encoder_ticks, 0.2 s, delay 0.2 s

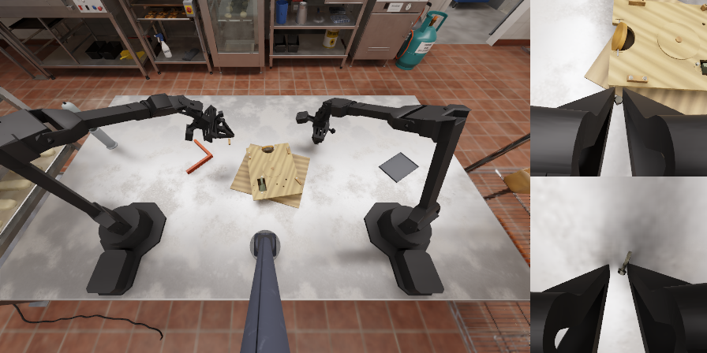R joints 29 30 88 0 61 136, 469 -239 772, 1 1 -100, -96 29 -1, 14. L joints 34 7 106 42 45 -72, 387 133 900, 9 -64 -77, -99 -16 1, 6. Head 0 60. Camera -93 0 1412, 50 0 -87, 0 -100 0
2383,2391,3049,2050,2741,3599,14,2434,2133,3259,2529,2563,1230,6,2048,2730

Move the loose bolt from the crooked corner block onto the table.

2384,2391,3048,2049,2750,3600,21,2434,2133,3259,2529,2563,1230,0,2048,2730
